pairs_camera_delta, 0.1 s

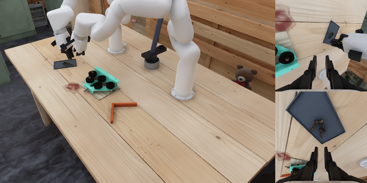R -438 -239 1482, 21 82 54, 35 -58 74, 16. L -346 -237 1323, -33 40 85, -53 -83 19, 23. Camera 810, 0 -79 -62

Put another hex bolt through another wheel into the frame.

R: position x=-1 y=+5 z=+4 grip=-5
